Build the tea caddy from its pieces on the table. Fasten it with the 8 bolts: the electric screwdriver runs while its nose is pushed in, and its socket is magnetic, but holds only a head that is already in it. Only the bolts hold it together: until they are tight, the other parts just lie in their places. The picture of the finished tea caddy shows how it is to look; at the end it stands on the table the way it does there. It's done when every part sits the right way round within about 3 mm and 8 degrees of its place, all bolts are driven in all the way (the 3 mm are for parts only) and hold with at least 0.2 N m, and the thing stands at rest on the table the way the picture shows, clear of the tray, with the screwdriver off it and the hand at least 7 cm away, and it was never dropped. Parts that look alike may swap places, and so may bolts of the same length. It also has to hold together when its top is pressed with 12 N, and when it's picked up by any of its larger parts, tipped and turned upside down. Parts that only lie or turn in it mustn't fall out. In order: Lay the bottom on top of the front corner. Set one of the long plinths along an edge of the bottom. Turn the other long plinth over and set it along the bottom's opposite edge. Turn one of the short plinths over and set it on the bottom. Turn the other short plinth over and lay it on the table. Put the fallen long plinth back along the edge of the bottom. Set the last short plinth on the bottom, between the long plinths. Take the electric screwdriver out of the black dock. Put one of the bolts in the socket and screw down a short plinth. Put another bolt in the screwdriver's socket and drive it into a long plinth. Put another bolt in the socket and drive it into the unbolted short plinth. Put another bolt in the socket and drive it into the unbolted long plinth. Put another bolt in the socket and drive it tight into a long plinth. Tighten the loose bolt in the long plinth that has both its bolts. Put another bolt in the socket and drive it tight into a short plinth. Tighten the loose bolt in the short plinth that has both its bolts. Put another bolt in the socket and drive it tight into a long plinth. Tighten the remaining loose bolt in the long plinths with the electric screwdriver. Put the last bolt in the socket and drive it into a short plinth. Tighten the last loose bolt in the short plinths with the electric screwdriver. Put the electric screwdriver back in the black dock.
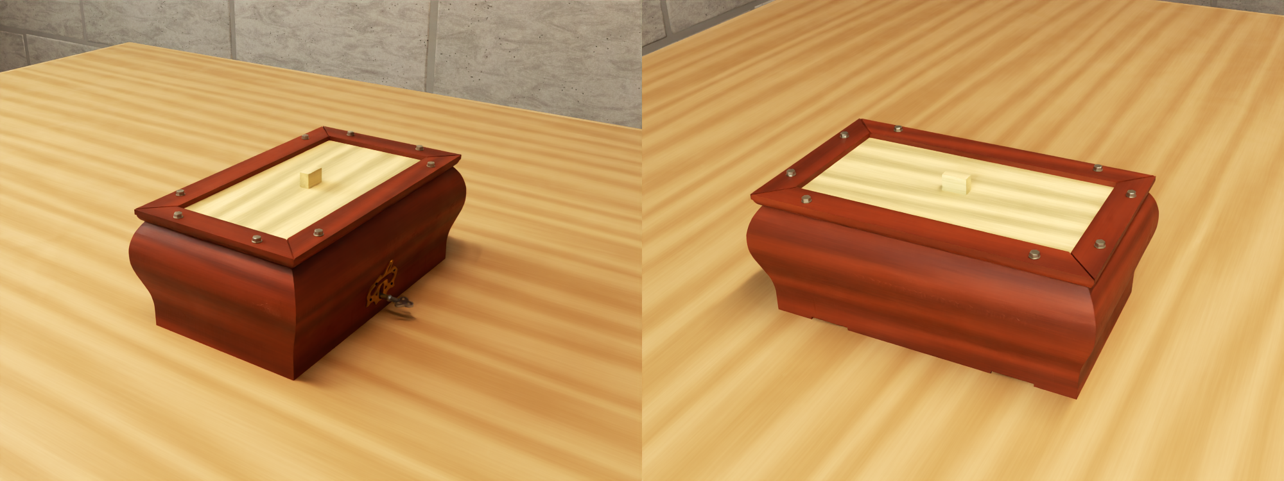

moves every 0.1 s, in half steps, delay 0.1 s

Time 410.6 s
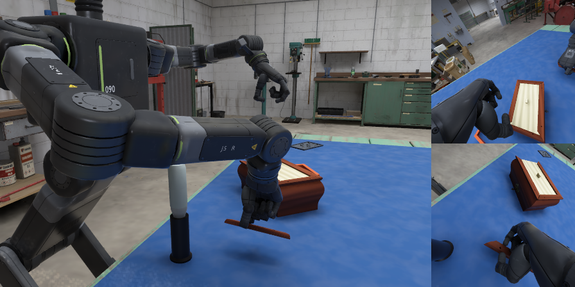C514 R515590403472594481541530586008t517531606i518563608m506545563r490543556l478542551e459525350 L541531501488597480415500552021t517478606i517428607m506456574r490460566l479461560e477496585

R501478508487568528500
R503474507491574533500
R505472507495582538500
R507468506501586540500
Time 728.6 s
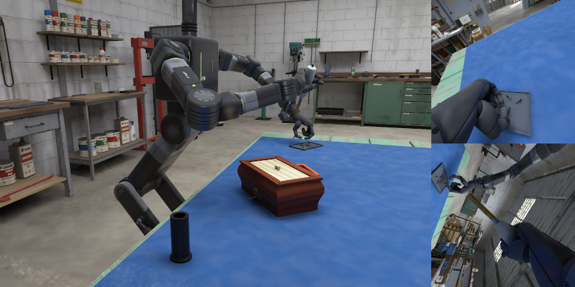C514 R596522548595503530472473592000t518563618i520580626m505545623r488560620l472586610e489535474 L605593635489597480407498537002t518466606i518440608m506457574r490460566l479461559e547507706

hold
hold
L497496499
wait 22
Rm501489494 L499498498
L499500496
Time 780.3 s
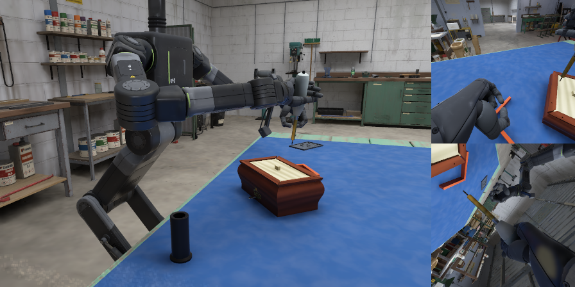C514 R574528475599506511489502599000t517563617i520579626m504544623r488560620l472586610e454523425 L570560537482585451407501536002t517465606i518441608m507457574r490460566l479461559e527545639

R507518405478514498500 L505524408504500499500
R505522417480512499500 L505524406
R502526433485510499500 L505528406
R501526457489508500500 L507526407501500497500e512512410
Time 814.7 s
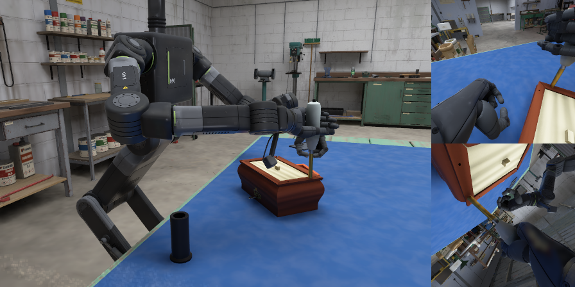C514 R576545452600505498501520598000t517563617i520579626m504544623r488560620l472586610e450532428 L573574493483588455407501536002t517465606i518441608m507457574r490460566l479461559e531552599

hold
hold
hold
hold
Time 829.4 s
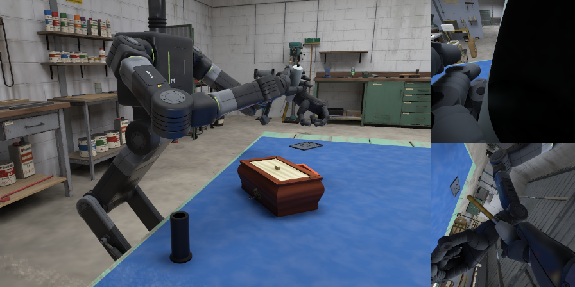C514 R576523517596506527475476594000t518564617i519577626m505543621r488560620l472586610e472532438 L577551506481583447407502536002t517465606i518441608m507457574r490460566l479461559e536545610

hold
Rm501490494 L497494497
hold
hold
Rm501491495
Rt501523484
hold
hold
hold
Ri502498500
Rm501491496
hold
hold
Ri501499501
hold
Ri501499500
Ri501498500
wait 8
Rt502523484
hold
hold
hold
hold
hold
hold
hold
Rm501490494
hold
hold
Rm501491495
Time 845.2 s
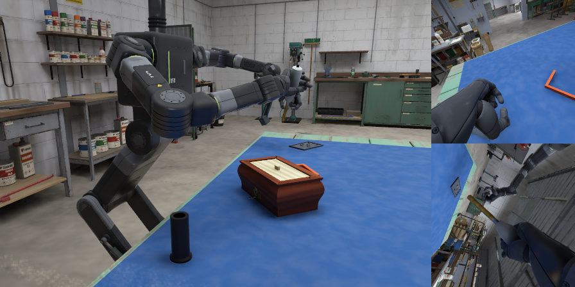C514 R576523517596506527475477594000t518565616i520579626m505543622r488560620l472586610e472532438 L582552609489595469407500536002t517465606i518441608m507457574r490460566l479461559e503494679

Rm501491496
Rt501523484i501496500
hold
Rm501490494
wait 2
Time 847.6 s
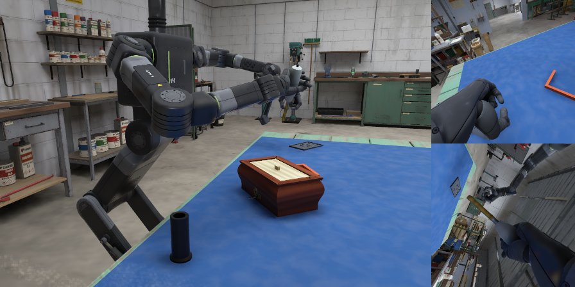C514 R576522518596506528474476594000t518565616i521579626m504544623r488560620l472586610e473531438 L582552609489595469407500536002t517465606i518441608m507457574r490460566l479461559e503494679

R492492524511498500500
R492496524511498500500
R495500519508498499500m501491496
R497498510
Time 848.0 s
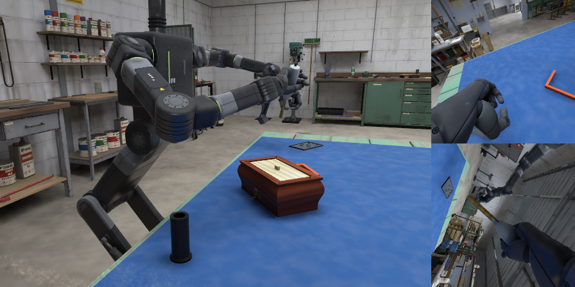C514 R575522523595504529473470592000t518565616i521579626m505543622r488560620l472586610e474536441 L582552609489595469407500536002t517465606i518441608m507457574r490460566l479461559e503494679

hold
Ri499496500m501490494
hold
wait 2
Rm501491496
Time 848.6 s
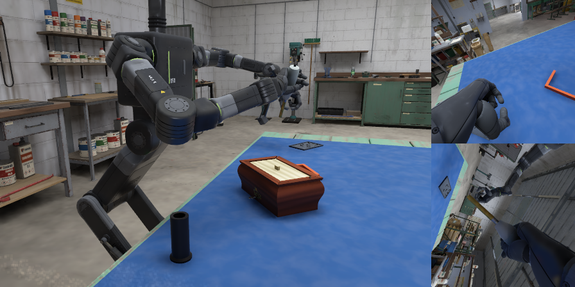C514 R575522524595503530473470591000t518565616i520579626m505543622r488560620l472586610e474537442 L582552609489595469407500536002t517465606i518441608m507457574r490460566l479461559e503494679

B500501500
B502508500
Rm501490494 B504519500
B507531499
R504500509499500503500 B510542499
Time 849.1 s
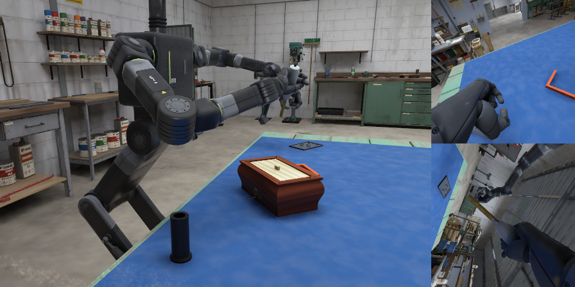C514 R577521527595503530473470591000t518565616i520579626m505543622r488560620l472586610e478537448 L584551612489595470407500536002t517465606i518441608m507457574r490460566l479461559e507494685

Rm501491496 B512549499
R504498505 B512552499
B512552499
Rm501490494 B511548499
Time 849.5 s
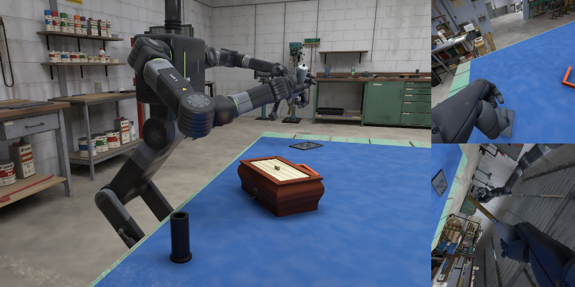C514 R591522546596504529473470592000t518565616i520579626m504544623r488560620l472586610e490536466 L597552631488594469407500536002t517465606i518441608m507457574r490460566l479461559e520494704

B509541499
B507531499
B505519500
Rm501491496
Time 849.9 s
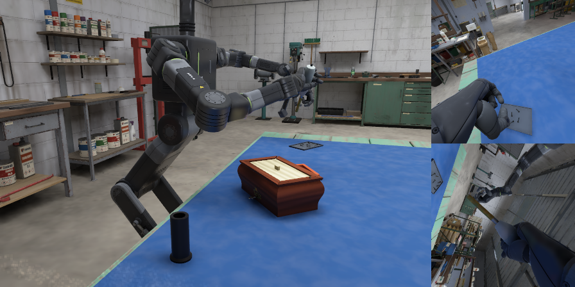C514 R600522560596504529473470592000t518565616i520579626m505543622r488560620l472586610e497536478 L607552645488594469407500536002t517465606i518441608m507457574r490460566l479461559e529494715

hold
Ri501496500
Rm501490494
hold
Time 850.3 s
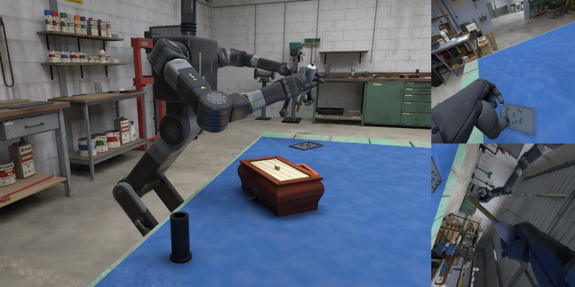C514 R599522558596503529473470592000t518565616i520579626m504544623r488560620l472586610e498536478 L606551644489595470407501536002t517465606i518441608m507457574r490460566l479461559e529494715

hold
hold
Rm501491496
hold
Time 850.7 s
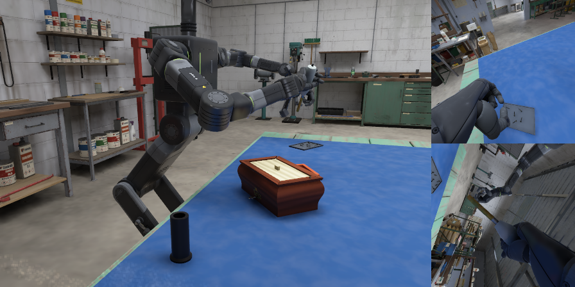C514 R600522560596504529473470592000t518565616i521578625m505543622r488560620l472586610e498536478 L607552645488594469407500536002t517465606i518441608m507457574r490460566l479461559e529494715

hold
Rm501490494
hold
hold
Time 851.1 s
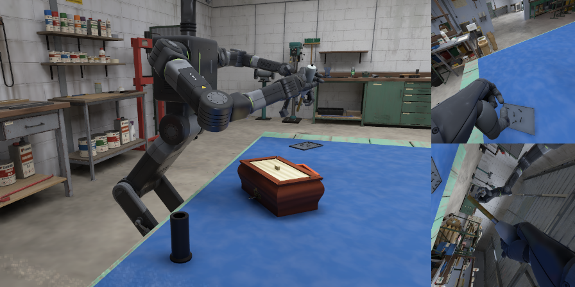C514 R600522560596503529473470592000t518565616i521578625m505543622r488560620l472586610e498536478 L607552645488595469407500536002t517465606i518441608m507457574r490460566l479461559e529494715

hold
Rm501491496
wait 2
Rm501490494
hold
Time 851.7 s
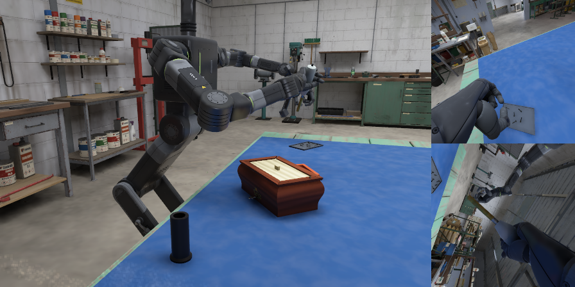C514 R600522560596503529473470592000t518565616i521578625m505543622r488560620l472586610e498536478 L607552645488595469407500536002t517465606i518441608m507457574r490460566l479461559e529494715

R497494497 L497502499t500501500i500499500
R495490493 L498510501502498499500
R494488485m501491496 L499526503504496499500
R489490472 L501546504504492500500
R482494460 L503566507506490500500
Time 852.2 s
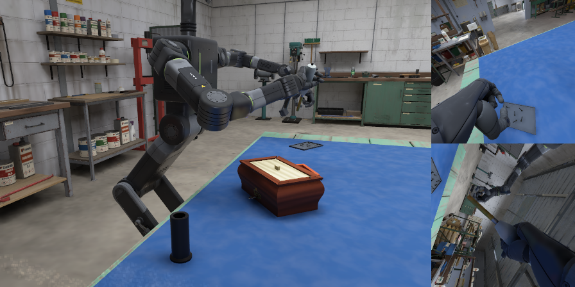C514 R599520558596504529473470592000t518565616i521578625m504543622r488560620l472586610e496535477 L607556645489595471406500535003t517466606i518440608m507457574r490460566l479461559e529497715

R479502450m501490494 L503586514508488499500
R481506451 L501598515508488499500
R488504462 L502604510508488499500
R494500479 L502600506508490499500
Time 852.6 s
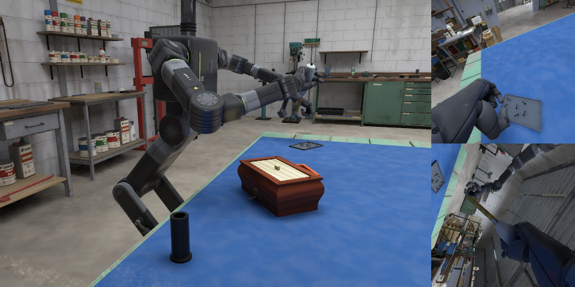C514 R596521549596504529473470592000t518565616i521578625m505543622r488560620l472586610e490538474 L608574648491596475404498527003t517466606i518440608m507457574r490460566l479461559e530509714

R498500490m501491496 L500588506506492500500
L500568506504494500500
L500546504504496499500
Rm501490494 L498526501
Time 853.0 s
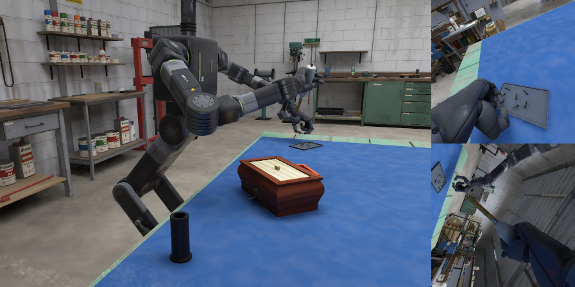C514 R596522547596504529473470592000t518565616i521578625m504544623r488560620l472586610e489538474 L609592649492597478402497522003t517466606i518440608m507457574r490460566l479461559e530520711

R495496498 L498510501502498499500
hold
hold
Rm501491496
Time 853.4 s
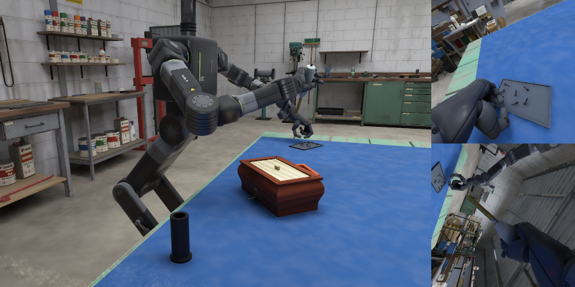C514 R595522547596504529473470592000t518565616i521578625m504543622r488560620l472586610e489538474 L609594650493597479402497521003t517466606i518440608m507457574r490460566l479461559e530521711

hold
hold
Rm501490494
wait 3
Rm501491496
hold
Rm501491495
Rm501490494
hold
hold
Rm501491496
hold
hold
Rm501490494
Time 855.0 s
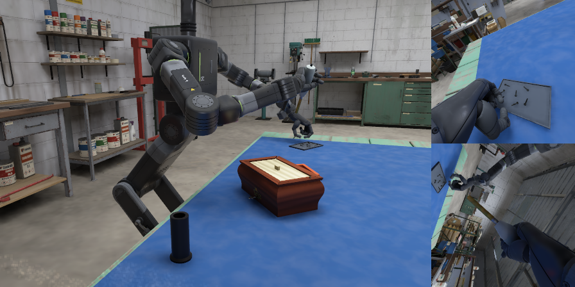C514 R595522547596503529473470592000t518565616i521578625m505543622r488560620l472586610e489538474 L609594650493597479402497521003t517466606i518440608m507457574r490460566l479461559e530521711

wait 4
Rm501491496
hold
Rm501491495
Rm501490494
hold
hold
Rm501491496 L497498497
hold
Rm501491495 L497502493
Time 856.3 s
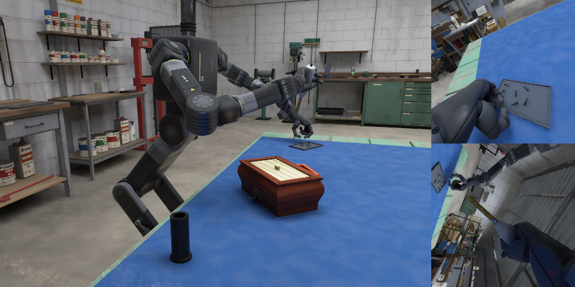C514 R595522547596503529473470592000t518565616i521578625m504543622r488560620l472586610e489538474 L609594649493597479402497521003t517466606i518440608m507457574r490460566l479461559e530521711

Rm501490494 L496504489
L496504489
L496504491500498500500
L498504490
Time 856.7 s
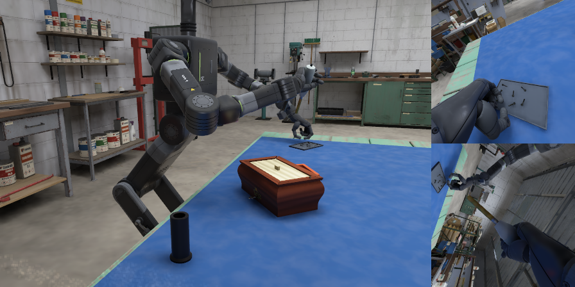C514 R595522547596504529473470592000t518565616i521578625m505543622r488560620l472586610e489538474 L608595647493597479402497520003t517466606i518440608m507457574r490460566l479461559e530523710

Rm501491496 L498504488
L498504488
Rm501491495 L496506489
Rm501490494 L496506489500498500500
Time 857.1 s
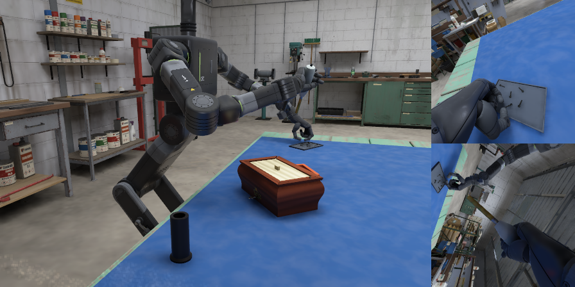C514 R595522547596504529473470592000t518565616i521578625m504543622r488560620l472586610e489538474 L608597645493597478402497520003t517466606i518440608m507457574r490460566l479461559e530525709

L495506487
Rt503523484m501491495 L496504489
L495504491
L496506495
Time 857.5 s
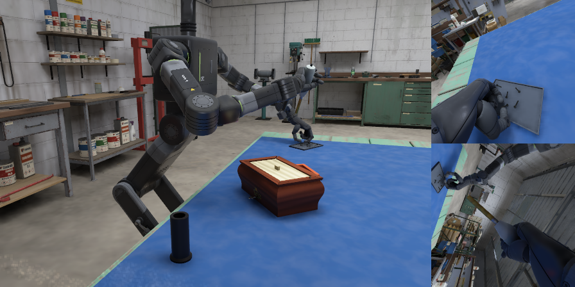C514 R595522547596504529473470592000t518565616i521578625m505543622r488560620l472586610e489538474 L608599643493597478402497519003t517466606i518440608m507457574r490460566l479461559e530528708

L497508497
L497510499
L497510499
L497512499
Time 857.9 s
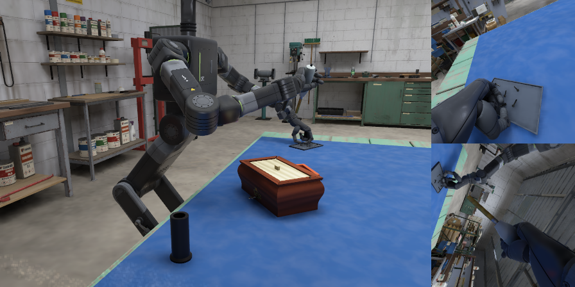C514 R595522547596504529473470592000t518565616i521578625m505543622r488560620l472586610e489538474 L607601643493597478402497519003t517466606i518440608m507457574r490460566l479461559e530529707

L498510501
L497496499t500500501
Li500500501
Rt502523484
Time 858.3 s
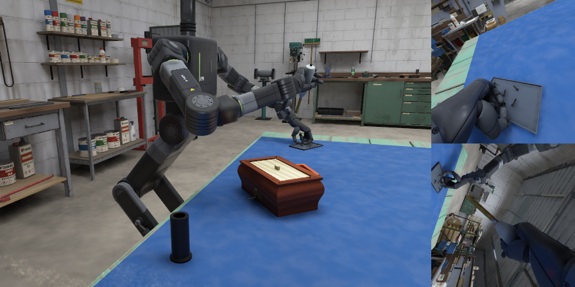C514 R595522547596503529473470592000t518565616i521578625m505543622r488560620l472586610e489538474 L607601643493597478402497519003t518466606i518440608m507457574r490460566l479461559e530529707

L498498501
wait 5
Li500501500
L498500501t500497499i500503499m500500499r500500499l500500499
Rm501492496 L498502501t501495497i501505497m500500497r500500497l500500497
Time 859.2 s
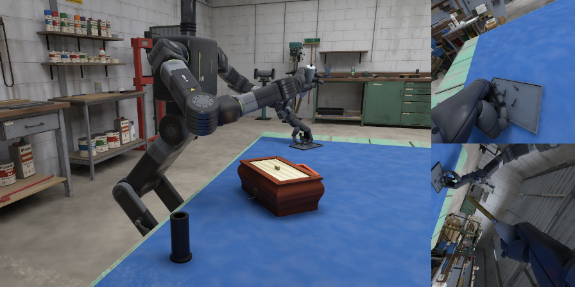C514 R595522547596503529473470592000t518565616i521578625m505543622r488560620l472586610e489538474 L607601643493597478402497519001t518465606i518441608m507457574r490460566l479461559e530529707

Lt500494497i501505497m500500497l501500497
L499502498m500500497r500500497
Lt500498500i500502500m500500497r500500497l501499498
Lm500500497l500500498
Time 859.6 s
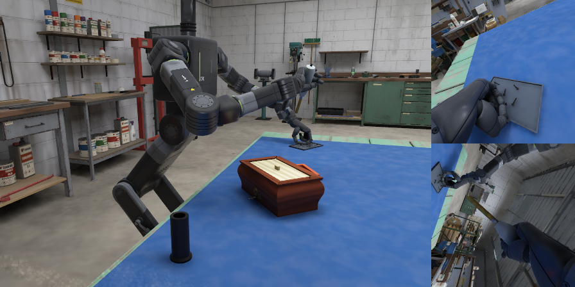C514 R595522547596503529473470592000t518565616i521578625m504543622r488560620l472586610e489538474 L607602643493597478402497519000t518460604i519446605m507457570r490460562l479461556e530530707

L497500499m500500497r500500497l500500498
L497502499t500500501i500501501m500500497l500500498
Li500500501r500499498
Lt500501501m500499500r500498499l500499499
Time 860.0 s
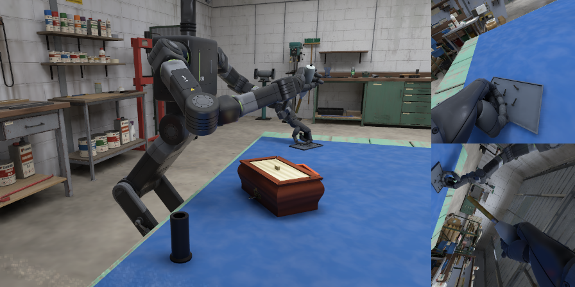C514 R595522547596503529473470592000t518565616i521578625m504543622r488560620l472586610e489538474 L607602643493597478402498519000t518460605i519446606m507457566r490460559l479460553e530530707

L497504499t499501501i499499501m500500501r500499501l500499501
Li500499500r500500501l500500501
Lt499502502i499497502m500501502r500501502l500501502
Lt500500501i500500501m499500507r500501506l500501505
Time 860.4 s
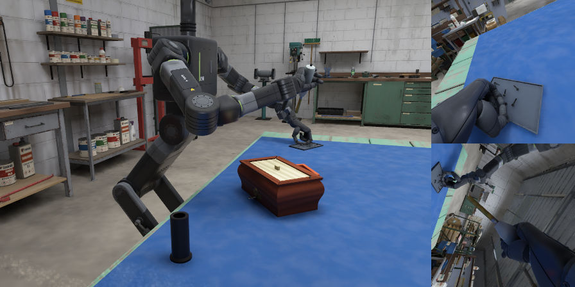C514 R595522547596503529473470592000t518565616i521578625m504543622r488560620l472586610e489538474 L607602643493597478402498519000t518460605i519446606m507457567r490459560l479460554e530530707

Lt500498500i500502501m500500504r500500503l500500503
L497502499i500502500m500499500r500499499l500499500
Lt500497499i500503500m500500497r500500497l501500498
Ri499496501 Lt500496498i501504499m500500497r500500497l501499498
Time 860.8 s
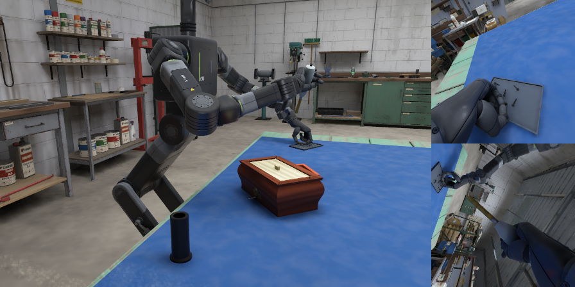C514 R595522547596503529473470592000t518565616i521578625m504543622r488560620l472586610e489538474 L608601643493597478402498519000t518460605i519446606m507456569r490459562l479460556e530530707

L496504500m500500497r500500497l500499498
Ri500495500m501491495 Lt500495498m500500497l500500498
Lm500500497r500499497l500500498
Rm501491496 Lm500500497l500499498
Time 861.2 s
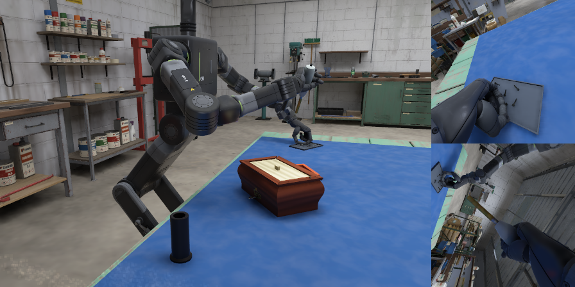C514 R595522547596503529473470592000t518565616i520578626m505543622r488560620l472586610e489538474 L608601643494597478402498519000t518460605i520447607m506457566r491459558l479460554e530530707

Ri500496500m501492496 Lm500499498r499499498l500499498
Li500504498m500499498l500499498
Rm501491495 Lm500499499r499499499
hold
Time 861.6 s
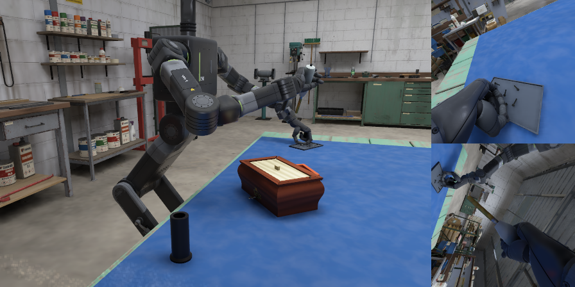C514 R595522547596503529473470592000t518565616i520579626m504543622r488560620l472586610e489538474 L607601643494597478402498519000t518460605i519447607m507455563r490458556l478458551e530530707

Lr500499499e485524495
hold
L496504500
hold
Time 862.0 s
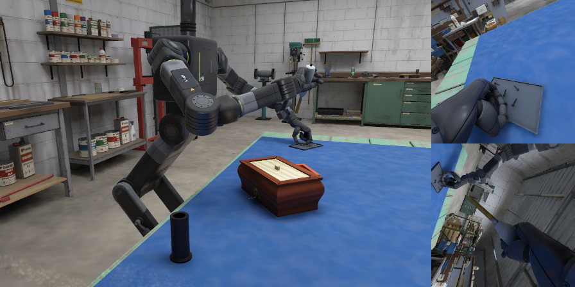C514 R595522547596503529473470592000t518565616i520579626m504543622r488560620l472586610e489538474 L607601643494597478402498519000t518460605i519446607m507455563r490457556l478458551e528532707

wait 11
Rt502523484 Lt501497498i501504498
Lt500499499i500502499
L496502500t500501500i500499500
L496498500t500501500
L496496500t500502500i500498500
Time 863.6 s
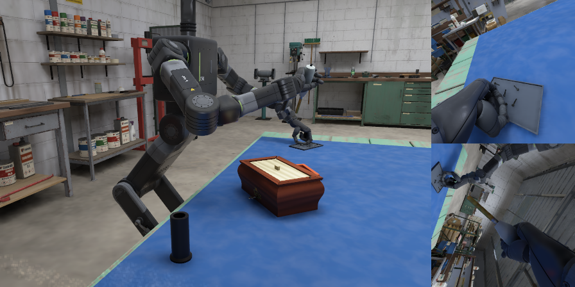C514 R595522547596503529473470592000t518565616i520579626m504543622r488560620l472586610e489538474 L607601643493597478402498519000t518460605i519446606m507455563r490457556l478458551e528532707

Lt500503500i500497500
hold
L499496498
hold
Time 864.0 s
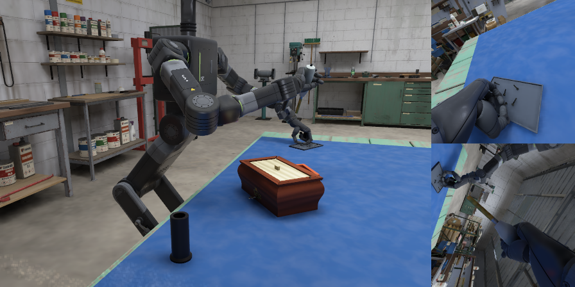C514 R595522547596503529473470592000t518565616i520579626m504543622r488560620l472586610e489538474 L607601643493597478402497519000t518463605i519443606m507455563r490457556l478458551e528532707

Lm500501502r500501502l500501501
Lt499501501i499499501m500501506r500501504l500502504
Lm500502507l501503504
Lm500500506r500501506l501501505
Rm501492496 Lt500501501i500499501m500500504
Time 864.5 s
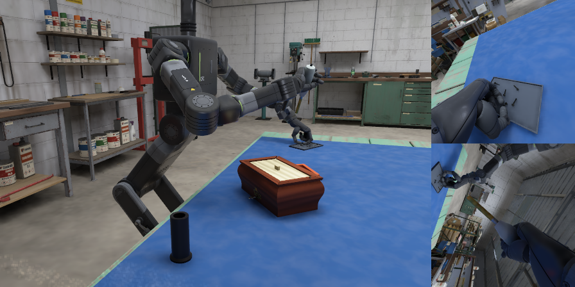C514 R595522547596503529473470592000t518565616i520579626m504543622r488560620l472586610e489538474 L607601643493597478402497519000t518464606i518442607m507457569r490458560l479461555e528532707

Lr500501503l500500503
Lr500500502
L497500499t500499500i500501500m500499502r500500503l500500502
L497502499t500498499i500502499r500500502
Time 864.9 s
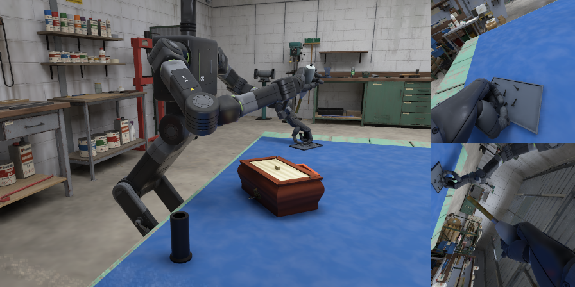C514 R595522547596503529473470592000t518565616i520579626m504543622r488560620l472586610e489538474 L607601643493597478402497519000t518464606i519442608m507457573r490459565l478461559e528532707

L497506499t500496498i500504498m500500499r500500498l501500499
Rm501491495 L497508499t501495498i501505498m500500497l501500497
L497508499r500500497
Lt500497499m500500497r500500497l501500497
